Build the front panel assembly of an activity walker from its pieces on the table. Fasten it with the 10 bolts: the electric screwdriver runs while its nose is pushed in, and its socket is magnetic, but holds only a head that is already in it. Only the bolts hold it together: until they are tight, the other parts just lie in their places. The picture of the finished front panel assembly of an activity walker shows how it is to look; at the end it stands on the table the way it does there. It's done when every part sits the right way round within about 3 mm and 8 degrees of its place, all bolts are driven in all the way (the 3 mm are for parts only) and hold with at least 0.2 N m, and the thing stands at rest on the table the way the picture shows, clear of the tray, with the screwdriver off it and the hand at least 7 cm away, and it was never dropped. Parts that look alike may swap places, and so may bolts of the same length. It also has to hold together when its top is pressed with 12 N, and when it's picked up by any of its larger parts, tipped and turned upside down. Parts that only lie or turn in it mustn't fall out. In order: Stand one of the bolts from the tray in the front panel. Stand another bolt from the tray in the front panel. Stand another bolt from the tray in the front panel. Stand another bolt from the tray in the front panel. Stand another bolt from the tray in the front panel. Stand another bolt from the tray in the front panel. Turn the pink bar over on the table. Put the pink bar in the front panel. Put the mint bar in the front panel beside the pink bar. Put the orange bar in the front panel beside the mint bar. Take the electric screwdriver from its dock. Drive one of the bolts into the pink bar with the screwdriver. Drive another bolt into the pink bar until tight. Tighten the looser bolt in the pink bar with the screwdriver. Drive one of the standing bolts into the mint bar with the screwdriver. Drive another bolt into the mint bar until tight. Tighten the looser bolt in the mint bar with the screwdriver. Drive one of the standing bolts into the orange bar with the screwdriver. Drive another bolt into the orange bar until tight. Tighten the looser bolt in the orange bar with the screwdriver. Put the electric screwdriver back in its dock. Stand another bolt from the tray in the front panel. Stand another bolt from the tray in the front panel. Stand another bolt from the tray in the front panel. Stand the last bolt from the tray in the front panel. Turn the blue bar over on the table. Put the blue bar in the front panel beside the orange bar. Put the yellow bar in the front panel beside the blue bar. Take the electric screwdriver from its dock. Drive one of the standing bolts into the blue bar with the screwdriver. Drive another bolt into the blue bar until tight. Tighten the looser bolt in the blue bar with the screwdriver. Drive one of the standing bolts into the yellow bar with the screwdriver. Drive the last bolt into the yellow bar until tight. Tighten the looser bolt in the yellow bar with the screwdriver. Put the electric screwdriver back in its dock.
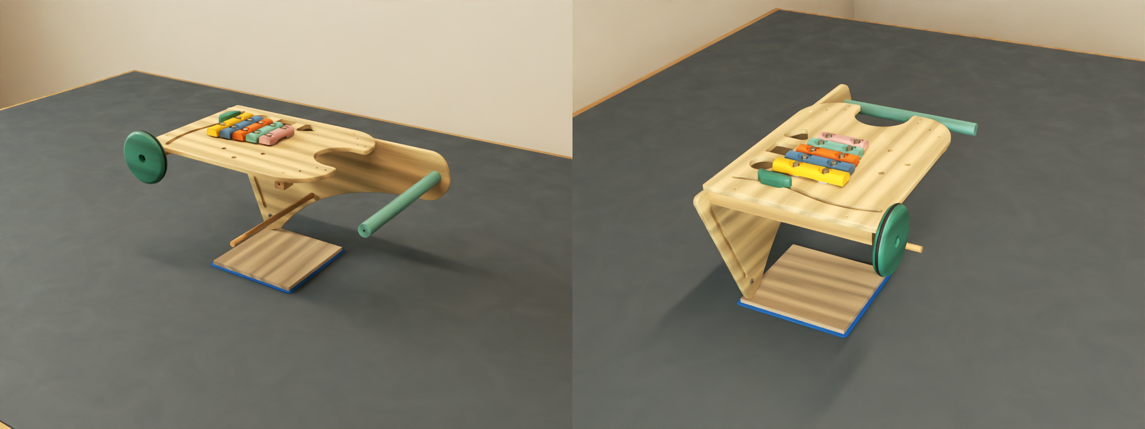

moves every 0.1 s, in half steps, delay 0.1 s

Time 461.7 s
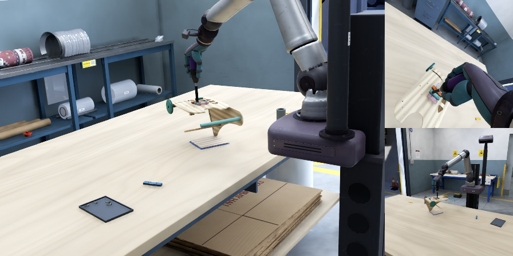C516 R503582717502600502442500581026t515525624i521566625m504566625r488561622l472562609e565493628

hold
hold
R503498498
hold
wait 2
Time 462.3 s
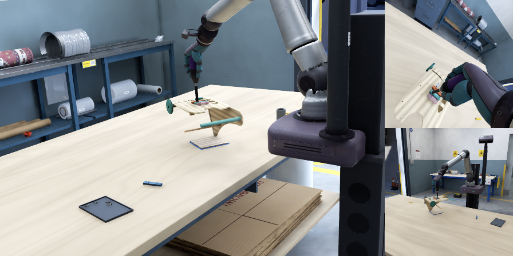C516 R503582717502600502442500581026t515525624i521566625m504566625r488561622l472562609e565493628

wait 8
R503500501
R502502499
R502504499
R502506499
R502508499
R502508499
R502508499
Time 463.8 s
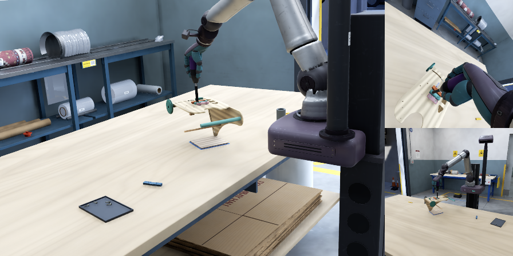C516 R503583717502600502442499581026t515525624i521566625m504566625r488561622l472562609e565494628

R502508499
R504508499
Rm500490496
hold
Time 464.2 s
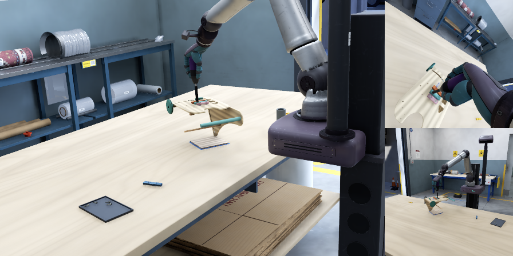C516 R503583717502600502442499581026t515525624i521566625m504566625r488561622l472562609e565494628

R502508499
hold
hold
hold
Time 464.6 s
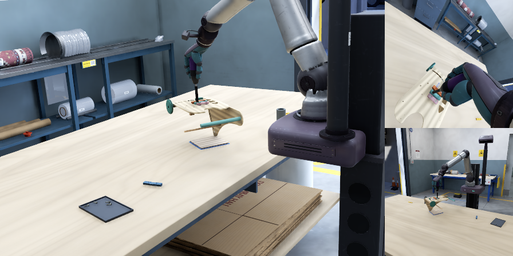C516 R503583717502600502442499581026t515525624i521566625m504566625r488561622l472562609e564494629

hold
hold
hold
hold
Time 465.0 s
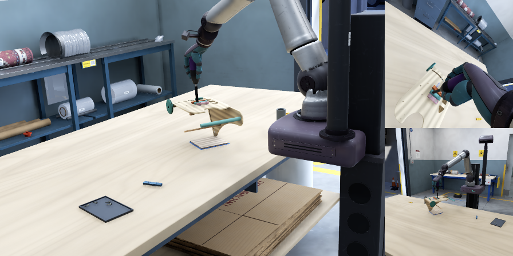C516 R503583717502600502442500581026t515525624i521566625m504566625r488561622l472562609e564494629

hold
hold
hold
hold
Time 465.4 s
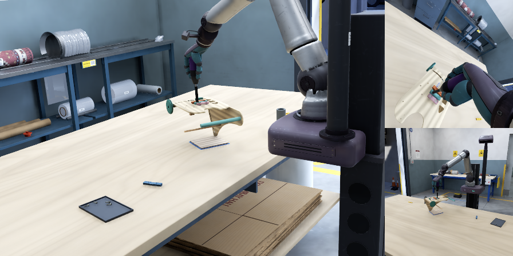C516 R503583717502600502442500581026t515525624i521566625m504566625r488561622l472562609e564494629

hold
hold
hold
hold
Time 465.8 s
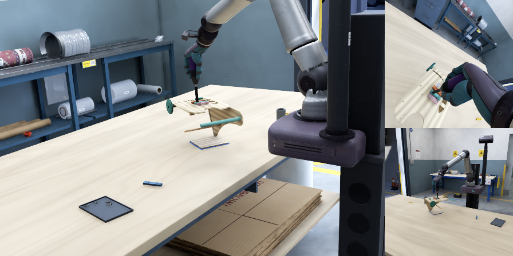C516 R503583717502600502442500581026t515525624i521566625m504566625r488561622l472562609e564494629

R503506498
hold
hold
Rt503534487
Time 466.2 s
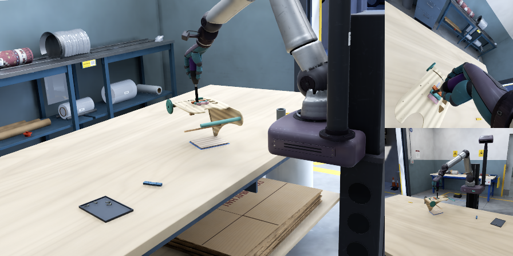C516 R503584717502600502442500581026t515525624i521566625m504566625r488561622l472562609e564494629

hold
hold
hold
hold
